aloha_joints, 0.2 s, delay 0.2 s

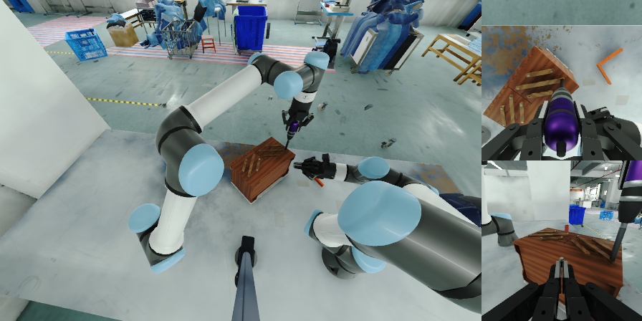R joints -30 -17 139 58 22 23, 389 -198 233, 17 97 -16, 98 -18 0, 2. L joints 41 32 46 78 90 41, 510 -145 359, 0 1 -100, 0 -100 -1, 35. Camera -87 11 856, 60 9 -80, 15 -99 0
[0.713, 0.563, 0.810, 1.366, 1.575, 0.716, 0.42, -0.529, -0.288, 2.425, 1.004, 0.388, 0.407, 0.03]

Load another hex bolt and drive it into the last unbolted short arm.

[0.712, 0.565, 0.798, 1.357, 1.574, 0.713, 0.30, -0.529, -0.289, 2.426, 1.004, 0.388, 0.407, 0.01]
